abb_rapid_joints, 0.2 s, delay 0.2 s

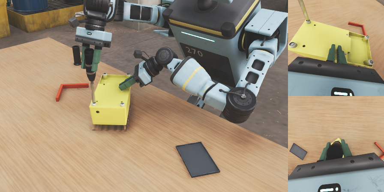R joints 137 12 -80 59 -96 90 -149, 685 -70 266, 34 10 -93, 28 -96 1, 32. L joints 98 18 -71 114 -147 68 45, 531 -88 126, 58 -58 -57, -71 -71 0, 8. Torso joints 310. Base. Camera 1160 668 656, -61 -61 -51, -71 70 0
T_ROB_R: MoveAbsJ [136.6,11.9,-79.9,59.0,-96.0,90.1,-149.3], vmax, fine, tool0;
T_ROB_R: g_MoveTo 32.4;
T_ROB_L: MoveAbsJ [97.9,17.7,-70.5,114.4,-146.6,68.4,45.0], vmax, fine, tool0;
T_ROB_L: g_MoveTo 7.8;
Set_torso [310.2];
Set_base [0.0,0.0,0.0];

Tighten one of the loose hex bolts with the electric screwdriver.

T_ROB_R: MoveAbsJ [136.2,11.9,-80.0,59.0,-96.2,89.7,-149.4], vmax, fine, tool0;
T_ROB_R: g_MoveTo 0.2;
T_ROB_L: MoveAbsJ [97.7,17.6,-71.0,113.7,-146.3,68.7,44.9], vmax, fine, tool0;
T_ROB_L: g_MoveTo 8.9;
Set_base [0.0,0.1,0.0];
